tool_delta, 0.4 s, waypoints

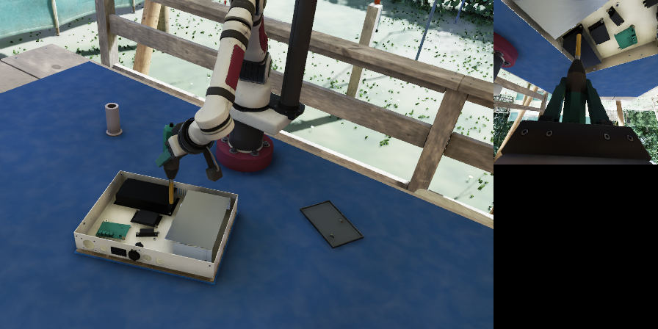R -119 591 817, -41 75 52, -78 0 -62, 34. Camera 768, 6 58 81, 100 -9 0

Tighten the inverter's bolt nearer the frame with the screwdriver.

R501501501500500500466
